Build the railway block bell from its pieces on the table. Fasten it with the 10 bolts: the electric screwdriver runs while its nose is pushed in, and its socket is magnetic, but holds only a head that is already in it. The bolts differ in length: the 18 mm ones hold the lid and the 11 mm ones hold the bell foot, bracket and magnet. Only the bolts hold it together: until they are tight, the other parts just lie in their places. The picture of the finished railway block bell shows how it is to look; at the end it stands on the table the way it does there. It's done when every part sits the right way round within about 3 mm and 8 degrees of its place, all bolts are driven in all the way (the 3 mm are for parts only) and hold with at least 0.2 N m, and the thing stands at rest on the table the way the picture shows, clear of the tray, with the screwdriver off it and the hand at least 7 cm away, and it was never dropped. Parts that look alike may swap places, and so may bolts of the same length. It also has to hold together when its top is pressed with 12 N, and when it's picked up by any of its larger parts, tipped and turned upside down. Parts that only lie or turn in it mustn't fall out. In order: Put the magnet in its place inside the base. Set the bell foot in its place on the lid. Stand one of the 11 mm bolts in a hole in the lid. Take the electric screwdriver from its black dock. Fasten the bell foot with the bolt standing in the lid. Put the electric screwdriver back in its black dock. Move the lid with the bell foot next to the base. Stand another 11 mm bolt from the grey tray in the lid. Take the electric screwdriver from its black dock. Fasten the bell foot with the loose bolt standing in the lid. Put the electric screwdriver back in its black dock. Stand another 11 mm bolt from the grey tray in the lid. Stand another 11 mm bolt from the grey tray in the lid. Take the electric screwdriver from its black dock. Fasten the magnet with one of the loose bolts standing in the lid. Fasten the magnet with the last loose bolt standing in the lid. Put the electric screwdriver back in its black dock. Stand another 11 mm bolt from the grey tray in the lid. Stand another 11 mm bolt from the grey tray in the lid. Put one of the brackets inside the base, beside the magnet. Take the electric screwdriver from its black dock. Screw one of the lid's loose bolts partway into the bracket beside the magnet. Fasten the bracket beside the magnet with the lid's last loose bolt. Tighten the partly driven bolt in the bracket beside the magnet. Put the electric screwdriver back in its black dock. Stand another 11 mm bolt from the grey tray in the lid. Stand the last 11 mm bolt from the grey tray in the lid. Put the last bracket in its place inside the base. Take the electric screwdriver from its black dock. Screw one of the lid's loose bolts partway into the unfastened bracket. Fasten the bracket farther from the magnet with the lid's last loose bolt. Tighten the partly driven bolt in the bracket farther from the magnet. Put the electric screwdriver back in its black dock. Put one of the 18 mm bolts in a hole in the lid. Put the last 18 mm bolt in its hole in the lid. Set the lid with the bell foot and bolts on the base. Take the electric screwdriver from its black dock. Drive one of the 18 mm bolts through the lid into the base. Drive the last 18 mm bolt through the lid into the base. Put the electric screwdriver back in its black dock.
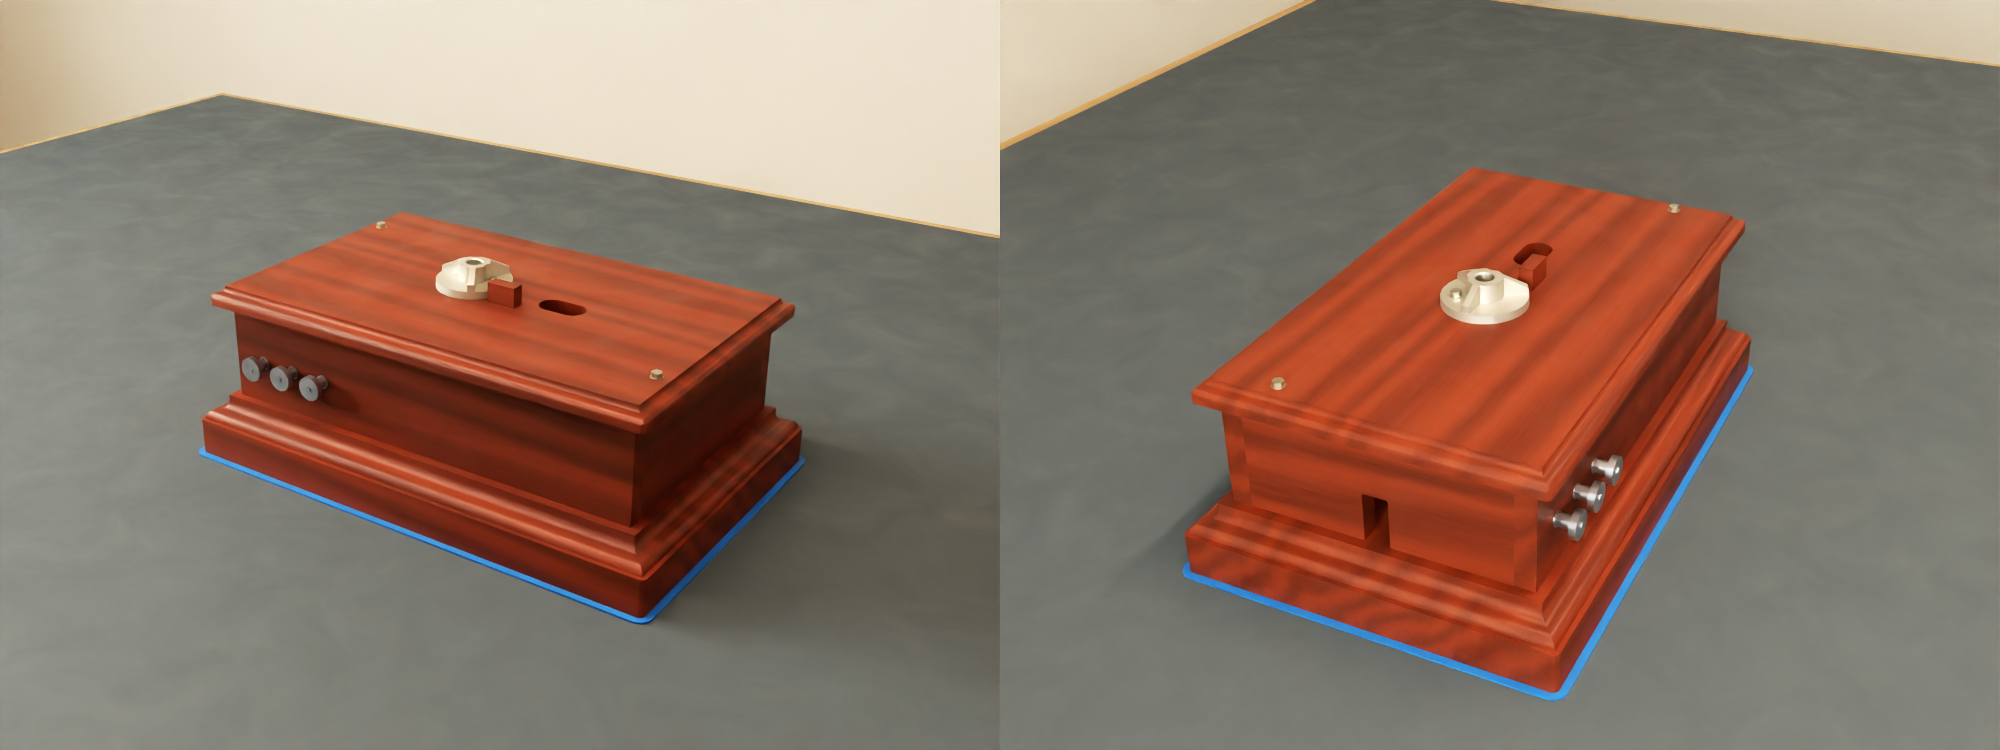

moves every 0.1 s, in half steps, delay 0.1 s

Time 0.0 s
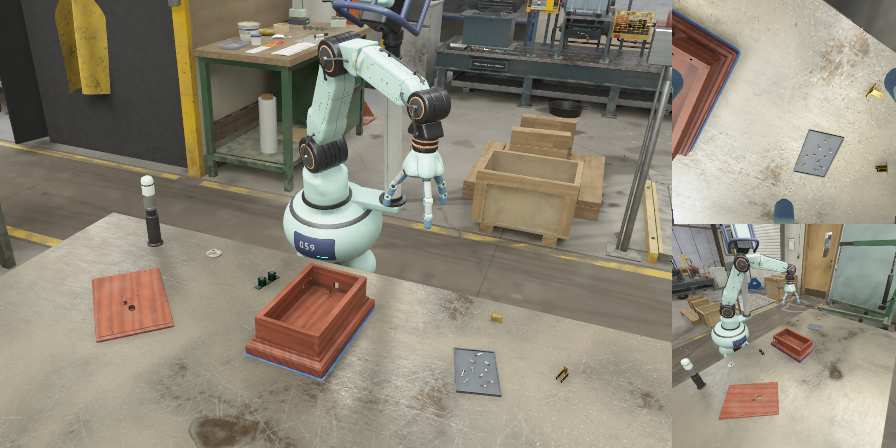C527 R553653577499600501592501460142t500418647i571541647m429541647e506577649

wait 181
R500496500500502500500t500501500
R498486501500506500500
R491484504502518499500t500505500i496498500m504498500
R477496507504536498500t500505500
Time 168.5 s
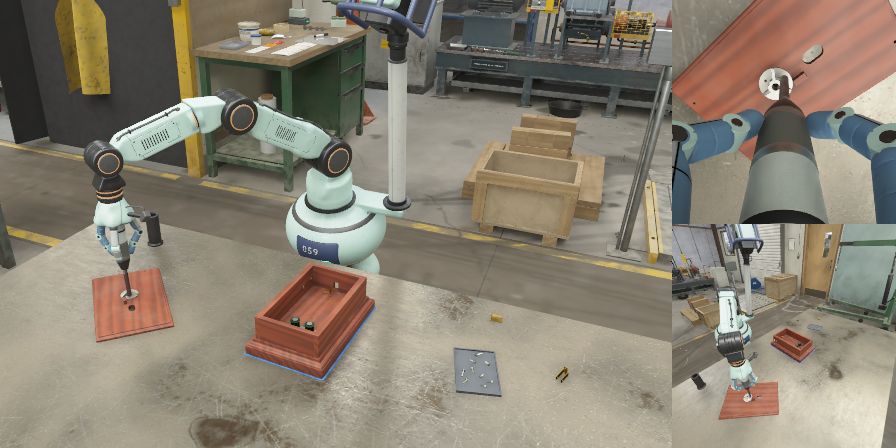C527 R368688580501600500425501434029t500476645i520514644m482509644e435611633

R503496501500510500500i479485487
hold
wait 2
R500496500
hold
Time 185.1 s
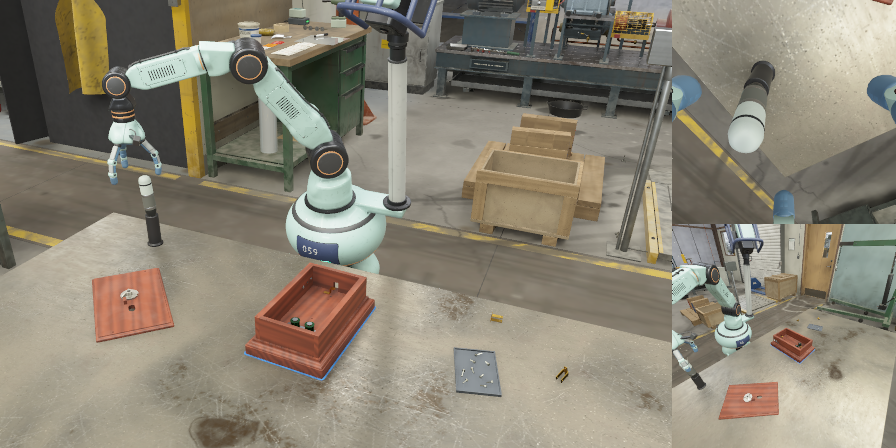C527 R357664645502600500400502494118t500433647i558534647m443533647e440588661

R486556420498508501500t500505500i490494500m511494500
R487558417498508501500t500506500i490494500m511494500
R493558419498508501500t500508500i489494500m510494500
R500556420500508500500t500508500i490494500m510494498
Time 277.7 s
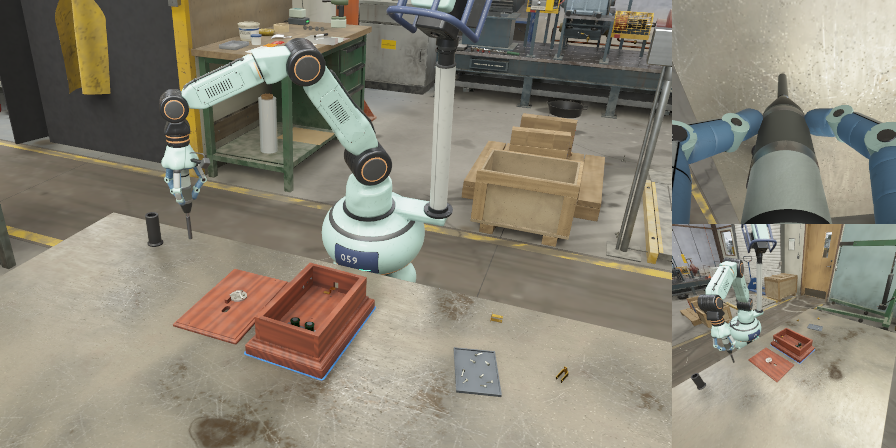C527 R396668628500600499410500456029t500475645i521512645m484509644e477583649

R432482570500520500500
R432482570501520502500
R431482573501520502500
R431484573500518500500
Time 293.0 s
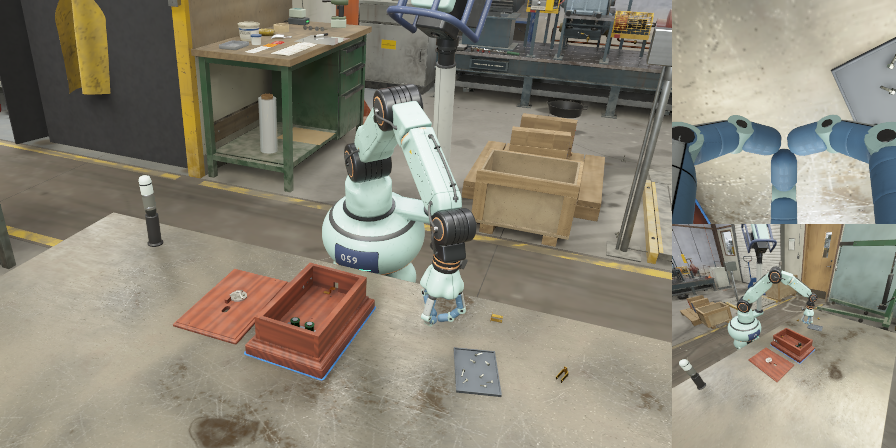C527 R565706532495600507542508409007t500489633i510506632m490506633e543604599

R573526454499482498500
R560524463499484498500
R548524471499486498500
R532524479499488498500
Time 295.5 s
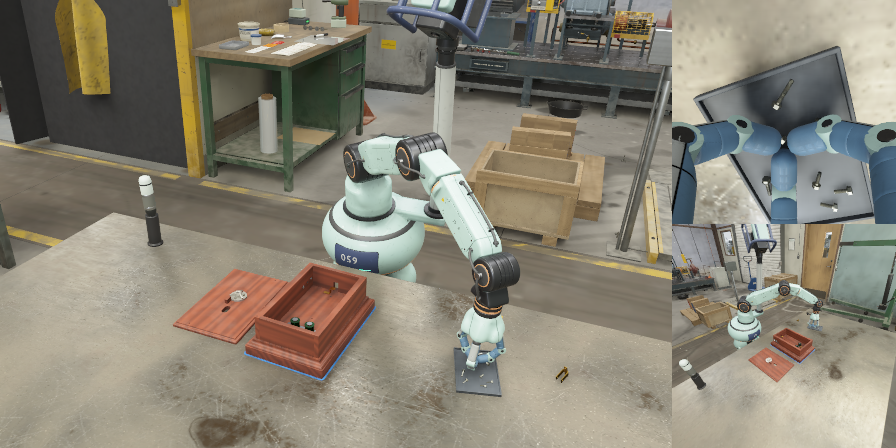C527 R583723521496600506553507416007t500489633i510506632m490506633e553625590

R500500500
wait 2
R500502500
R500508500
R500512500
R500512500t500499501
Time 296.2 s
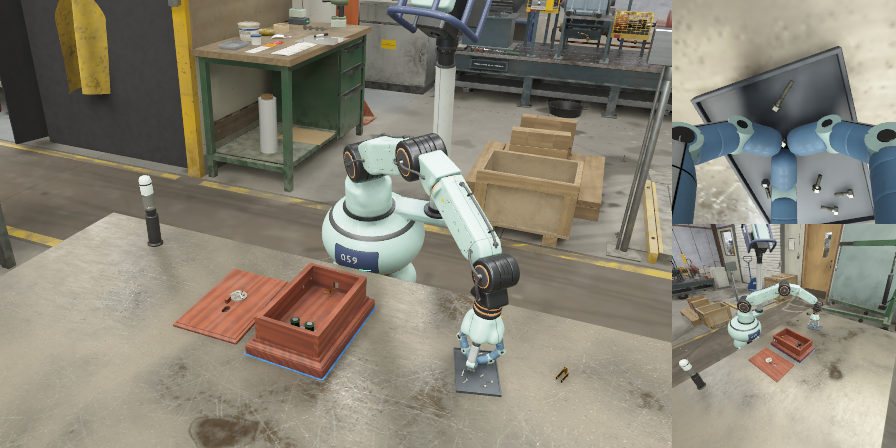C527 R583724521496600506553507416006t500490631i510506632m490506633e554625590

R500512500
R500508500t500497503
R500508500t500497504
Rt500496504
Rt500501503i496498500m504498500
hold
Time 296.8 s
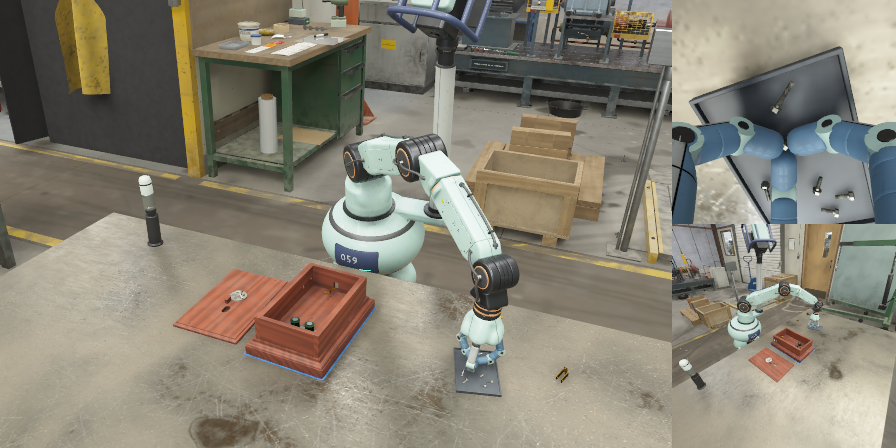C527 R583725521496600506553507416005t500491630i509506632m490505633e554625590

Rt500501503i496498500m504498500
R500510500t500502503i501500500m499500500
hold
Rt500502502
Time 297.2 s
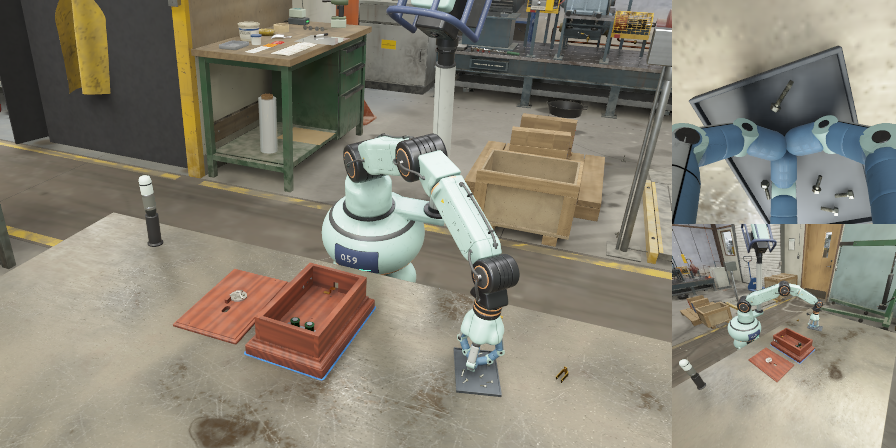C527 R583724521496600506553507416002t500494630i509505633m491505633e553625590

Rt500499501i493496496m507496496
R500508500i493496496m507496496
hold
R499510503
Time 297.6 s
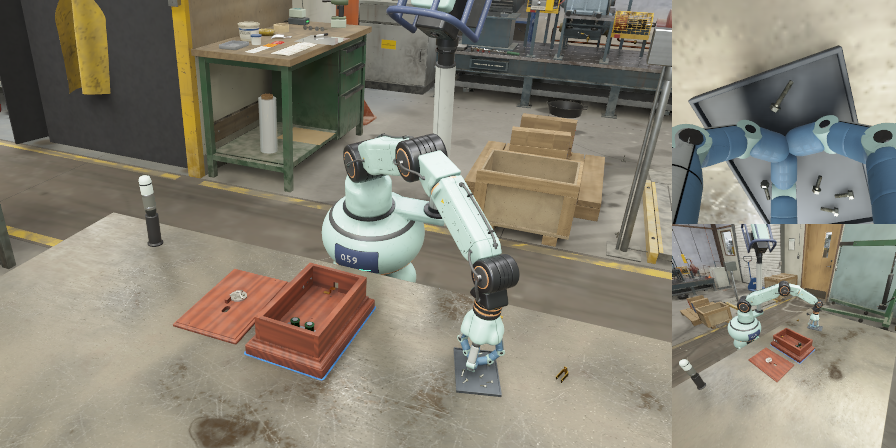C527 R583724521496600506553507416001t500494630i508504632m492504633e554625590

hold
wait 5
R500508500
R500496500
R496482500
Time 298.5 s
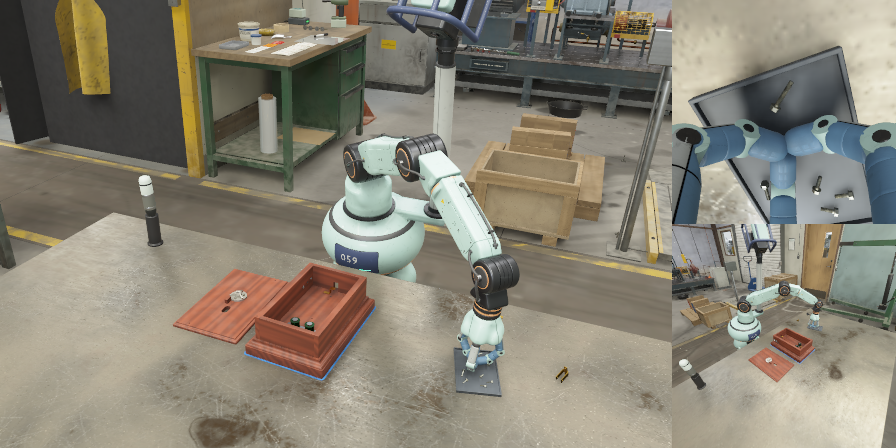C527 R583724521496600506553507416001t500494630i508504632m492504633e553625590

R475468499497502499500t500501500
R451458496493504499500t500502499i494497496m506497496
R428456494492506497500i493496495m507497495
R415462496491506496500t500503498m507496494
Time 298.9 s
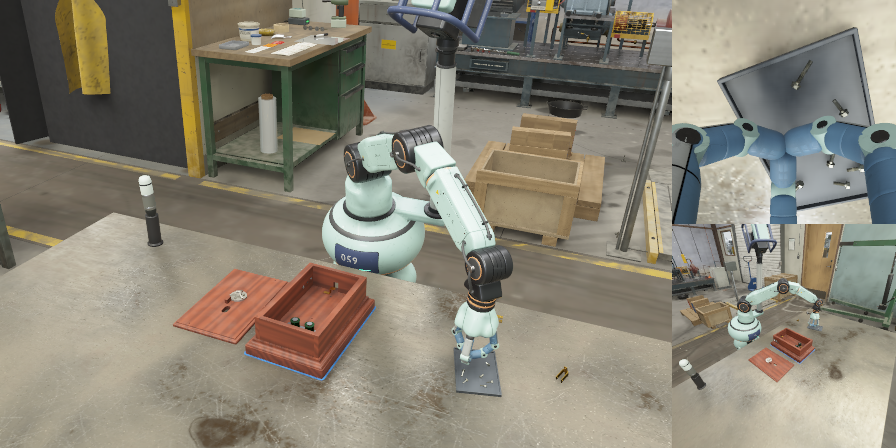C527 R576717520497600503552504414000t500493631i508504633m492504633e547615592

R407468498491506496500i492496494m508496494
R405470498491506496500t500504498i492495493m509495493
R406472496489506496500i491495493
R408472495489506496500t500505497i490494492m510494492
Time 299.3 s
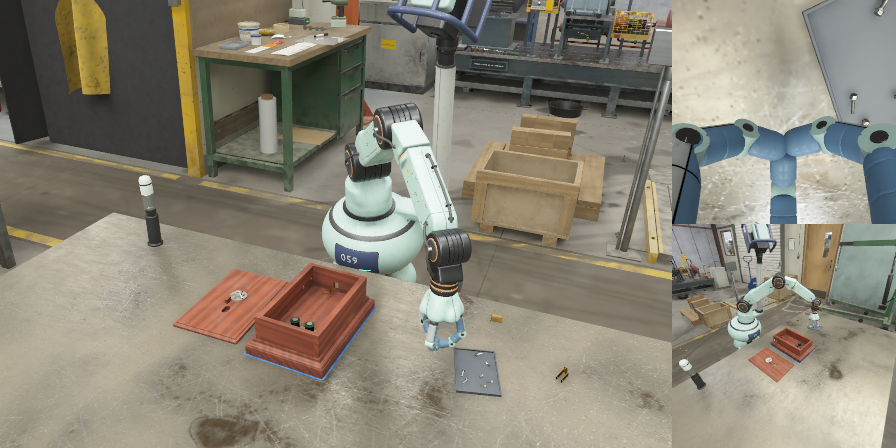C527 R556710520501600495547495412000t500493630i507504633m492504633e535604597

R410472494489506496500i490494491m511494491
R412472495489506496500i489493490m511493490
R409472497489508496500t500506496i488493490m512493490
R410474498491508496500i488493489m513493489
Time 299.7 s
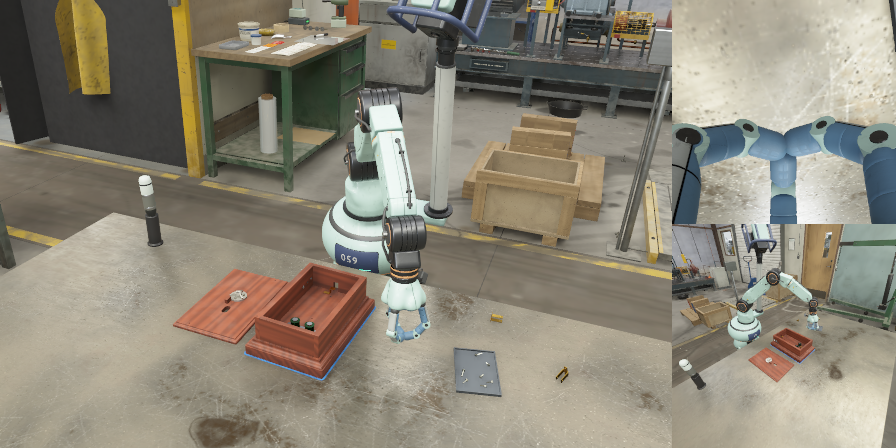C527 R535704518504599487543486411000t500493630i507504633m492504633e524597603

R411474496490506494500t500507495i487492488m513492488
R410472494488506495500
R408474495491506496500t500508495i486491487m514491487
R410474494491506496500i485491486m515491486
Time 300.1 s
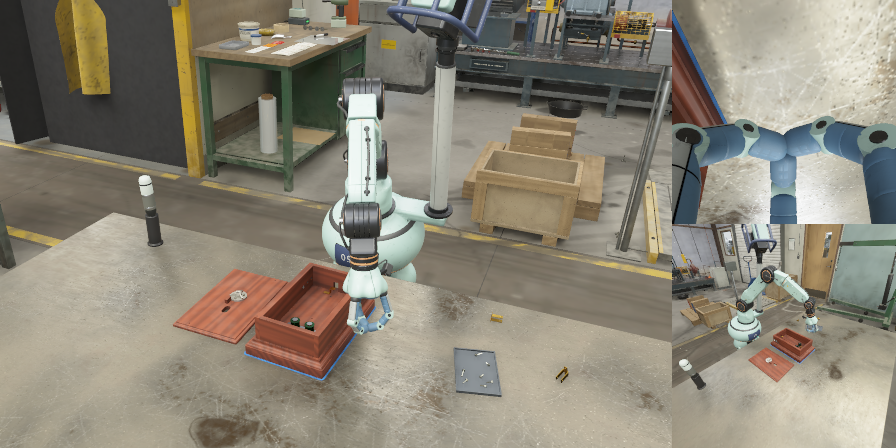C527 R515698517507597479537477410000t500494630i507504633m492504633e515593607

R417478495491504496500
R427482497492504497500
R438490497494504496500
R450496498495504498500
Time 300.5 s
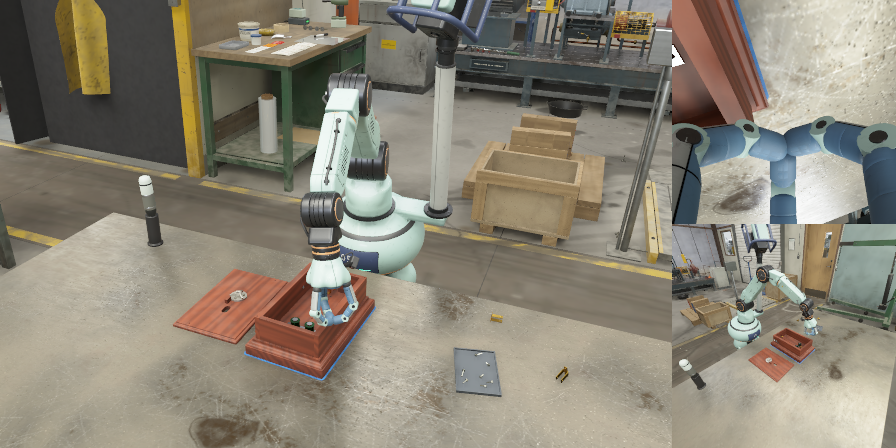C527 R498693516510596472534471411000t500494630i507504633m492504633e508593609

R463502498496502497500i485491485
R479506499497502499500
R491506500
hold
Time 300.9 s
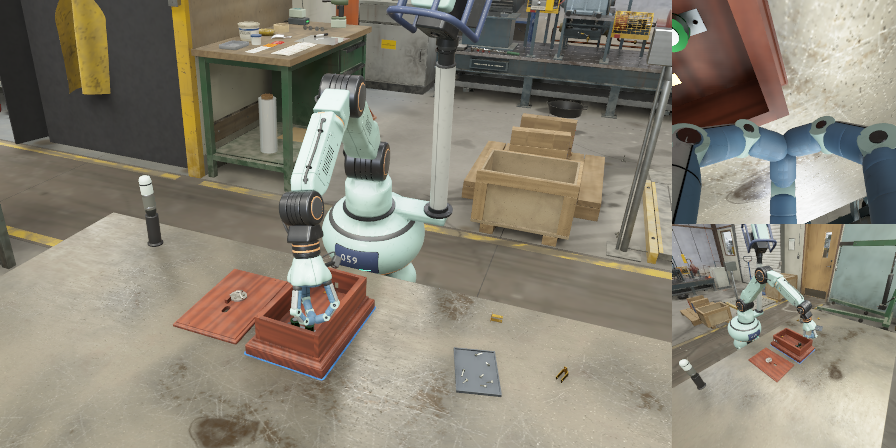C527 R491694516511595470531468411000t500494630i507504633m492504633e506594609

hold
hold
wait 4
R500504500499500498500t500506496i487493488m514493488
R503514501t500505497i488494490m512494490
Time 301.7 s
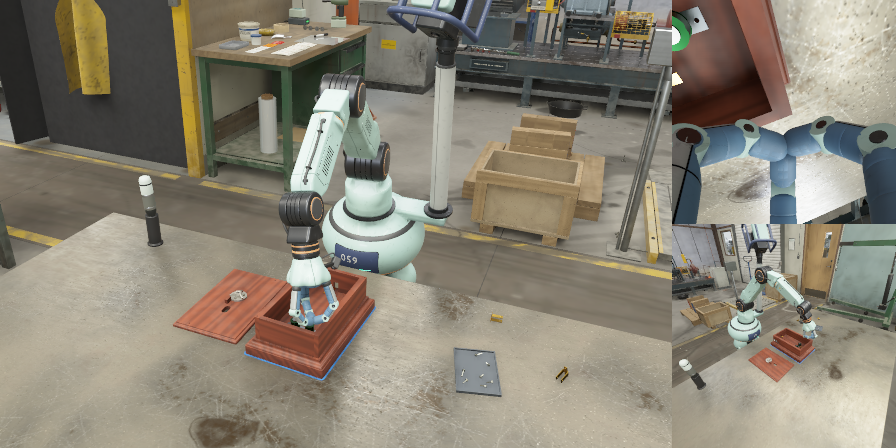C527 R491694516511595469531467411000t500494630i507504633m492504633e506594609

R504522503499498498500t500504498i490494491m511494491
R504522503i490495492m510495492
R504520503t500503498i491495492
R503514501t500503499i491496493m509496493
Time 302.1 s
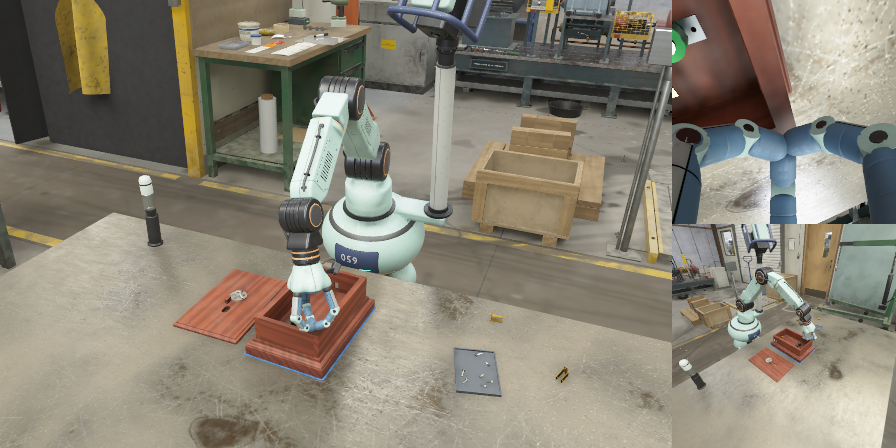C527 R492699517512594469532467411000t500494630i507504633m492504633e505595608

R500510500i492496493
R500506500m508496494
Rt500502499i495497496m505497496
R500502500t500500499i499499500m501499500
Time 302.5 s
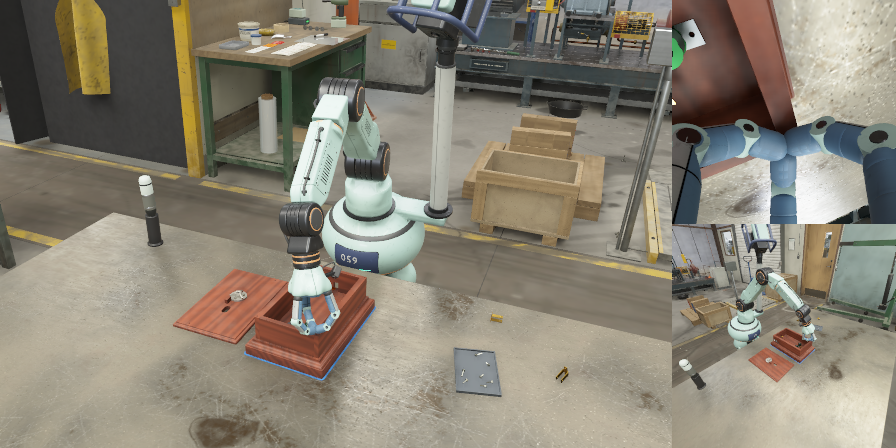C527 R492700516512594469532467411000t500494630i507504633m492504633e505595607

Rt500498500i502501500m498501500
Rt500497500
Rt500498500
hold
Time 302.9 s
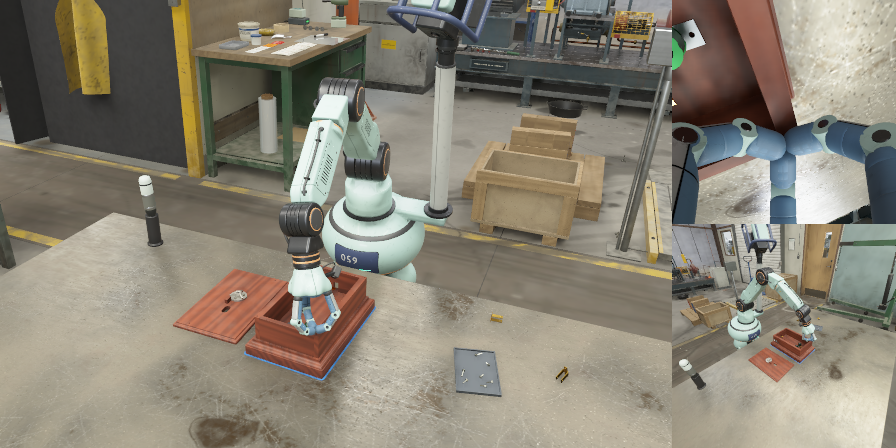C527 R492700516512594469532467411003t500492630i509505633m491504633e505596607

hold
R501500502t500500501
R499500503
R499500503
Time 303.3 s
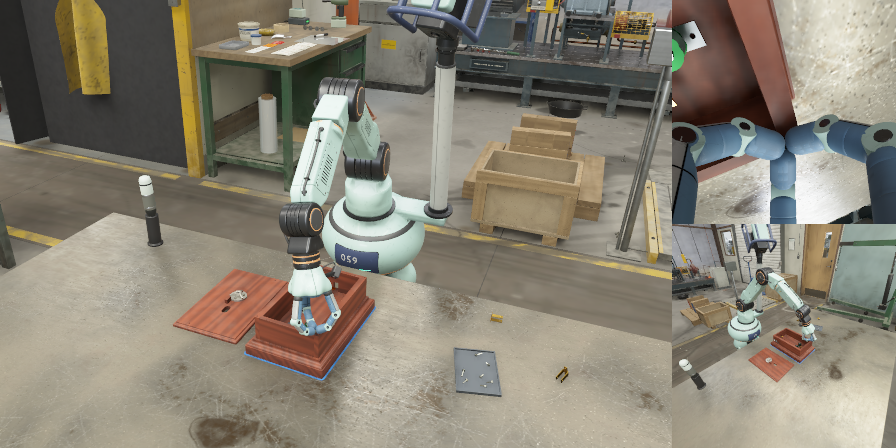C527 R492700517512594469532467411004t500492630i509505633m491505633e505595607

hold
R499500503
hold
hold
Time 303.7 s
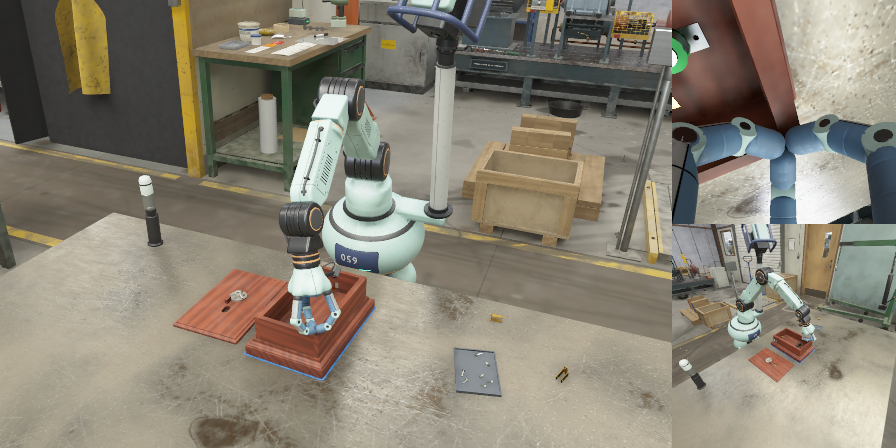C527 R492700517512594469532467411004t500492630i509505633m491505633e505595608

hold
R498500501t500499501i501501500m499501500
R499500503
hold
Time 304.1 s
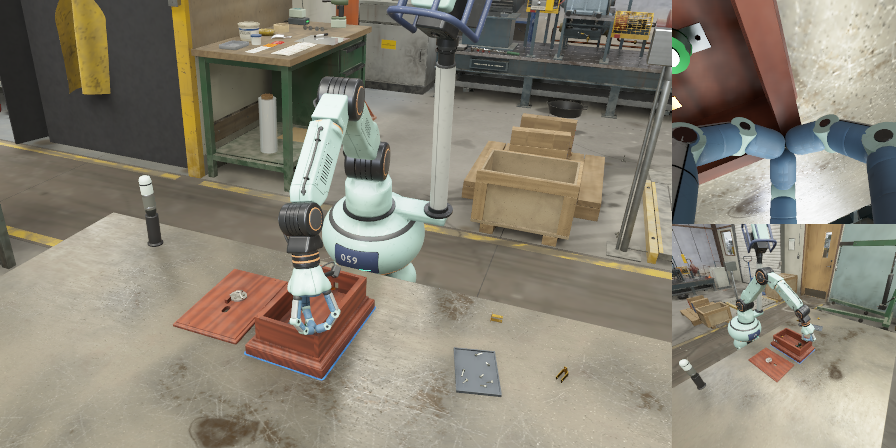C527 R492701518512594469532467411005t500491631i510505633m490505633e505595608

Rt500499501
Rt500498501
hold
hold
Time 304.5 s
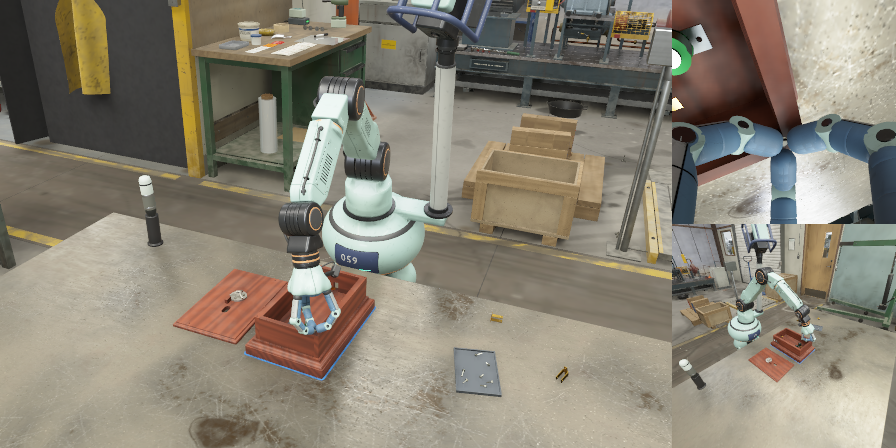C527 R492701518512594469532467411007t500489632i510506633m490506633e505595608

R500502500
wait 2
R498504501m501500500
R498506501
hold
Ri499500500
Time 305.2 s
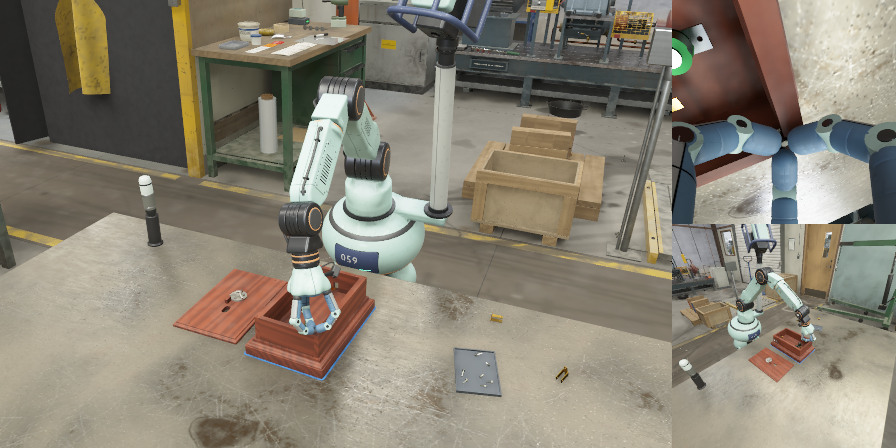C527 R492701518512594469532467411007t500489632i510506632m490506632e505595608

Rm500499500
Ri499499500
hold
Rt500505500i496497500m504497500
hold
Ri496497500
Rt500499499i501500500m504497500
Rt500502498i498498498m502498498
